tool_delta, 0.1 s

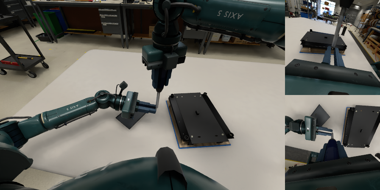R 59 244 301, 1 100 -1, 94 0 34, 29. L 44 386 304, 98 15 -11, -11 0 -99, 11. Base. Head 10 45. Camera 1255, 0 71 71, 100 0 0

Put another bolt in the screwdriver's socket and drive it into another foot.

R500500499500500500471 L499499505500500500500
